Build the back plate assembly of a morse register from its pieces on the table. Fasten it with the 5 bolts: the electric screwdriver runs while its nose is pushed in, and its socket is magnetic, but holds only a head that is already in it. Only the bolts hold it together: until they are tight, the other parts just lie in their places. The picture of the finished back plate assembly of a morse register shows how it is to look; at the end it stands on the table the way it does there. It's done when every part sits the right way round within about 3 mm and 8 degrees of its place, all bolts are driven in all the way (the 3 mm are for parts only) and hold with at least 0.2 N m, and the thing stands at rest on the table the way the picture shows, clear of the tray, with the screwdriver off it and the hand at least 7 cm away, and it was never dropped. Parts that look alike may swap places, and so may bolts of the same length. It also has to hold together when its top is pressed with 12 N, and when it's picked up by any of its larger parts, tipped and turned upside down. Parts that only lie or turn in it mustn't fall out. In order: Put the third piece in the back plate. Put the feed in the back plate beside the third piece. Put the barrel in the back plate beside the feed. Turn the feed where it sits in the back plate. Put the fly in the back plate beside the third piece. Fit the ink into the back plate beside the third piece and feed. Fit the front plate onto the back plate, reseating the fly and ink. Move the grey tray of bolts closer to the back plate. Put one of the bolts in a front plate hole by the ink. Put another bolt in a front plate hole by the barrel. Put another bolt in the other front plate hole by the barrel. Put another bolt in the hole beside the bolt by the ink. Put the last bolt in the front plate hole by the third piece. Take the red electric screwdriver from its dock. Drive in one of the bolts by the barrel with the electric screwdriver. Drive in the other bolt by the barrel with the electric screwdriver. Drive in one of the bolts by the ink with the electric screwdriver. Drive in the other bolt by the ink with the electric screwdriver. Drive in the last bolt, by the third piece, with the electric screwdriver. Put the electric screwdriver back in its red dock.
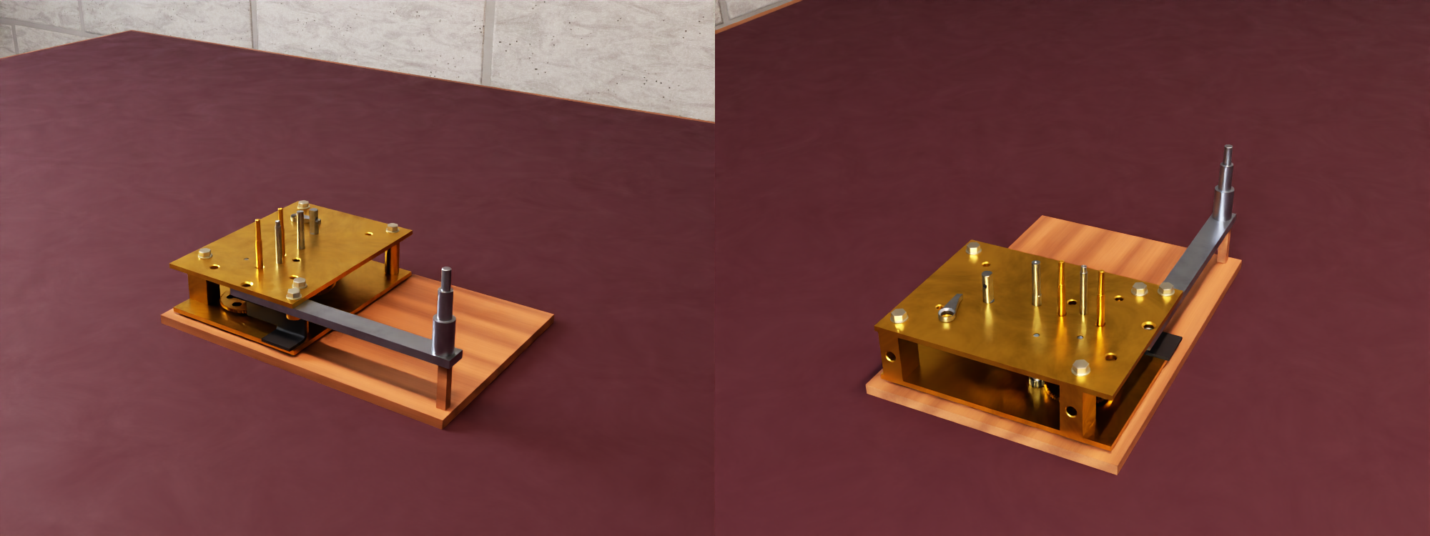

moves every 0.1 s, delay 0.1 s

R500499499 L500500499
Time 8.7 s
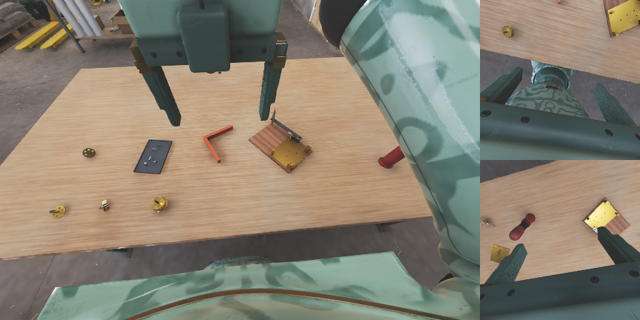C557 R592535315500600499400500491110e527511303 L489541293500600501600500508110e418485280

hold
hold
R500500500 L500499500
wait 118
B500501500
B499506500
B497512500
B496519500
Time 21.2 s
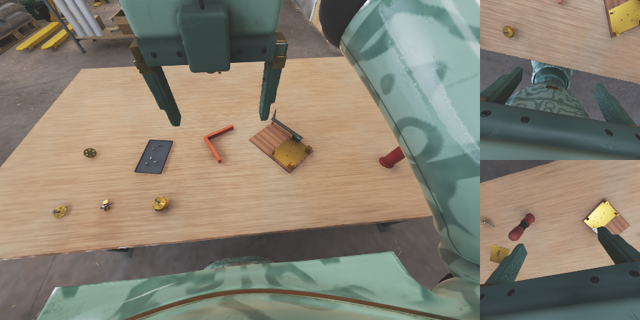C557 R592535315500600499400500491110e527511303 L489541293499600501600501508110e418485280

B495526500
B494533500
B492539500
B491543500
